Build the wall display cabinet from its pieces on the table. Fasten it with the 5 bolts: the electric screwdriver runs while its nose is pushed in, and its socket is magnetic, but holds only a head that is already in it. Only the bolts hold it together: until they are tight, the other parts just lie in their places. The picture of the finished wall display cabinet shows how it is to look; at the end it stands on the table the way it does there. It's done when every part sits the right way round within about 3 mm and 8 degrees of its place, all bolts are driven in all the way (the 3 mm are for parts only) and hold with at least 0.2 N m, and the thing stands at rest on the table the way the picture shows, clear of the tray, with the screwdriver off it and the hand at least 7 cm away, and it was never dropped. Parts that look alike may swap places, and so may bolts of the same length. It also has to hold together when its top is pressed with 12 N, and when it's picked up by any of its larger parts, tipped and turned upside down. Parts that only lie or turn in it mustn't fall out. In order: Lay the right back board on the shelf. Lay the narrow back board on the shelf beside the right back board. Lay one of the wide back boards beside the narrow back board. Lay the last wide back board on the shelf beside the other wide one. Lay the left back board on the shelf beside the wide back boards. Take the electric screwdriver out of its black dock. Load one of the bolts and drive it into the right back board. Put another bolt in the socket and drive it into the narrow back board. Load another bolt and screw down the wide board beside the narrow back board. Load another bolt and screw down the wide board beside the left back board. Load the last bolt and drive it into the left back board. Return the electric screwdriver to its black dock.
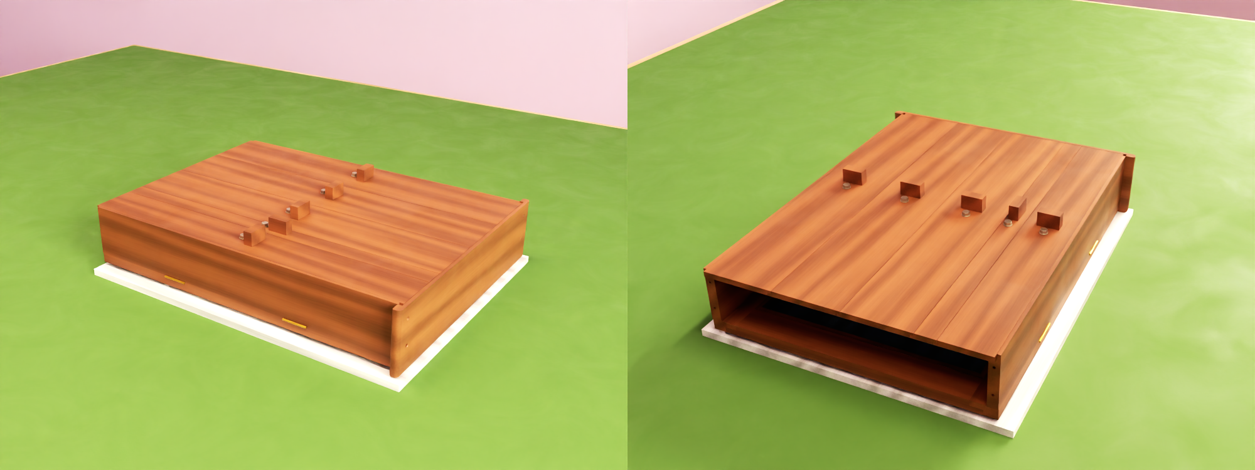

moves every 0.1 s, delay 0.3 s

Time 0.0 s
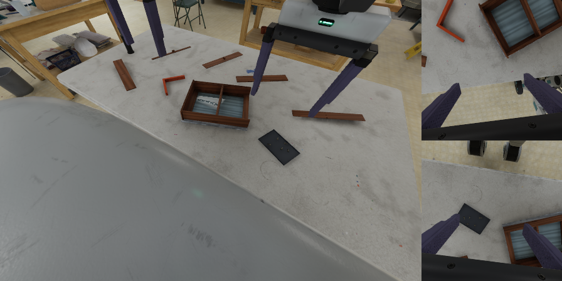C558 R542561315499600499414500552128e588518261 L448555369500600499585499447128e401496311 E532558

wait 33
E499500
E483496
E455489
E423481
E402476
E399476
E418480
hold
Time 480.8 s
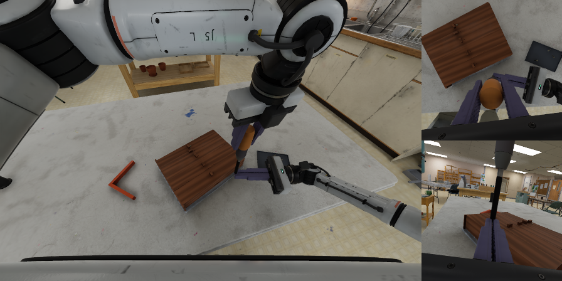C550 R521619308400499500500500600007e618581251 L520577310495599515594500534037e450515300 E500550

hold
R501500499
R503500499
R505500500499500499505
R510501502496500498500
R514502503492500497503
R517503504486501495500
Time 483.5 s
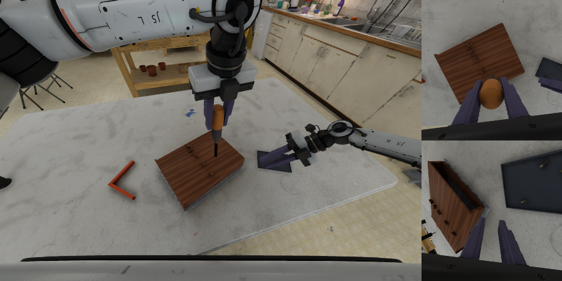C550 R554629327433574503564561453027e627550262 L501573327496599514594499534037e434515300 E500550

R516505509483527488504 L481503517
R516505509485529488500 L483505516
R517504510486530488505 L484506515
R517504510487530488500 L484507514
R517504510488530488506e490488515 L485508514
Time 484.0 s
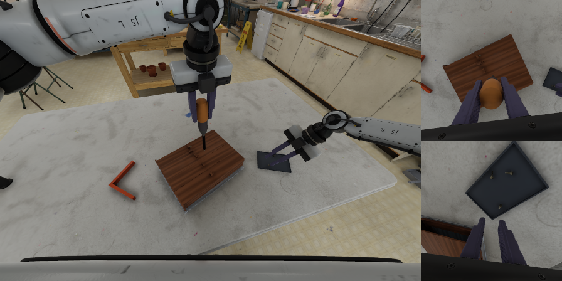C550 R563633333453588503539524411027e625544268 L490575336496599514594499534037e426517300 E500550

R516504510490531488500 L487509512
R516504510492531488500 L489509510
R516504510493531488500 L490509508
R515503510495530489500 L491509507
R513503508497526490504 L493507505
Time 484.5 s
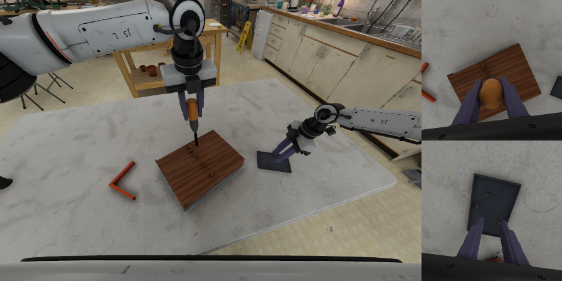C550 R572635339476597503486500401033e620538275 L482580343496599514594499534037e421521300 E500550

R512502506498521492500 L495505504
R508502504498514495500 L497502503
R504501503499508497497e495496505 L498501501
R502501501500504498500 Le500500499
Re499498500
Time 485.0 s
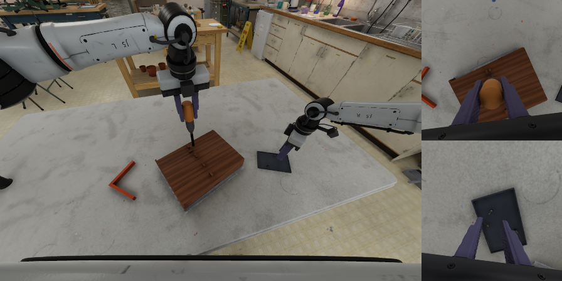C550 R580637343495600503442499419037e615535281 L478585347496599514594499534037e418524299 E500550

R500500499
hold
hold
hold
hold
